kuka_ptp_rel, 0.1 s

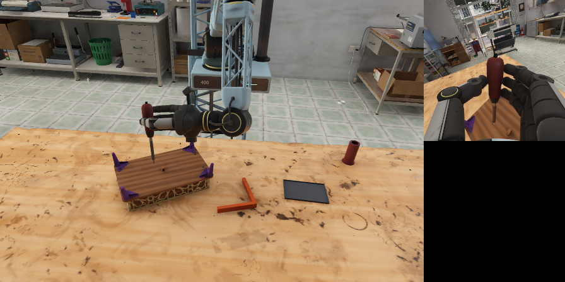R joints -9 43 -3 112 -66 88 -96, 598 -187 255, -23 -96 -17, -91 28 -31, 29, tips 0 -26 175, 30 26 178, 0 27 178, -30 25 177. Torso joints 483. Camera 1359 60 702, -83 -6 -56, -8 100 2

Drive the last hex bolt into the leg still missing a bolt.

PTP_REL {A1 0.81, A2 1.24, A3 -1.24, A4 0.47, A5 -2.50, A6 -0.16, A7 -2.55}
GRIP(14.5)
